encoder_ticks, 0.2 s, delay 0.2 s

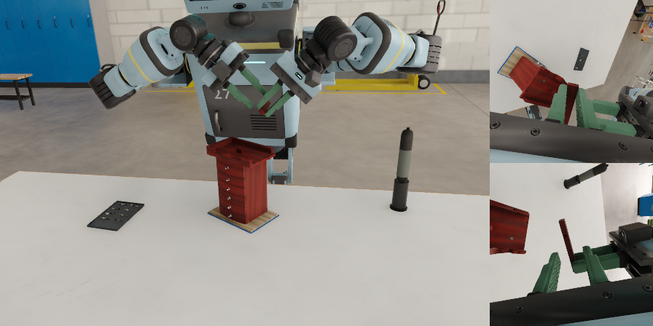R joints 107 13 -60 95 -88 74 79, 472 108 358, 0 71 -70, 0 70 71, 35. L joints 122 52 -83 102 -54 67 -132, 501 137 341, 1 -71 -71, 1 -71 71, 16. Torso joints 420. Base. Camera 1378 272 575, -90 -19 -38, -20 98 -4
3268,2193,1365,3130,1050,2891,2951,35,3437,2641,1107,3206,1429,2806,546,16,420,0,0,2048

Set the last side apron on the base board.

3259,2184,1355,3130,1039,2881,2949,36,3437,2641,1107,3206,1430,2807,546,0,420,0,0,2048
